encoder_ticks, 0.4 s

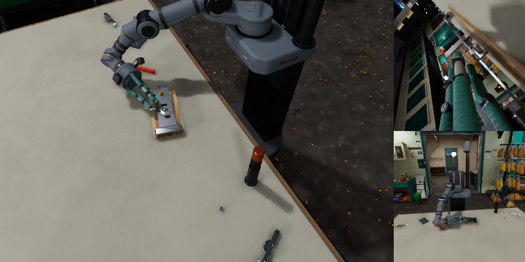R joints 39 -20 100 39 10 134 -105, 541 40 68, -25 96 -11, 2 -11 -99, 26. Torso joints 721. Base. Camera 743 882 1025, -25 -53 -81, -90 45 -2
2488,1821,3189,2488,2158,3577,858,26,721,0,0,2048

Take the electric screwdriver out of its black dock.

2508,1793,3152,2542,2177,3553,860,26,721,0,0,2048
